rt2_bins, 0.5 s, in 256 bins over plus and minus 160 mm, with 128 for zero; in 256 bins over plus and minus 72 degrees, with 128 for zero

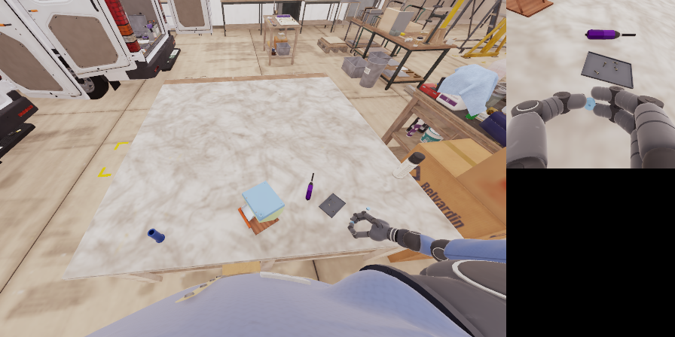R 439 -567 54, 60 45 -66, 69 -71 14, 8, tips 0 -18 158, 15 10 158, -15 15 160. Base. Head -4 51. Camera 128 -16 958, 62 -4 -78, -7 -100 -1

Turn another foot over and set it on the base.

0 132 111 116 152 96 119 255 128 128 128 128 128 128 128 128 128 128 128 128 128 128
